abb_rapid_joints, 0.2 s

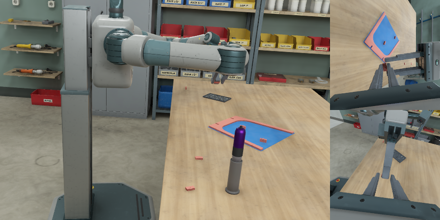R joints 91 31 -94 107 -76 44 -20, 570 71 189, 0 70 -71, 100 1 0, 40. L joints 68 46 -61 110 -77 68 -123, 570 86 187, -1 -71 -70, 0 -70 71, 15. Torso joints 634. Base. Camera 55 -1655 632, 14 93 -33, 99 -13 6
T_ROB_R: MoveAbsJ [91.3,30.7,-93.9,107.0,-75.9,43.6,-20.3], vmax, fine, tool0;
T_ROB_R: g_MoveTo 40.4;
T_ROB_L: MoveAbsJ [67.5,46.4,-61.1,110.3,-77.0,67.5,-122.8], vmax, fine, tool0;
T_ROB_L: g_MoveTo 15.2;
Set_torso [633.6];
Set_base [0.0,0.0,0.0];

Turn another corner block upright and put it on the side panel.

T_ROB_R: MoveAbsJ [91.3,30.6,-93.8,106.9,-75.8,43.6,-20.3], vmax, fine, tool0;
T_ROB_R: g_MoveTo 0.4;
T_ROB_L: g_MoveTo 0.5;
Set_base [0.0,-0.1,0.0];
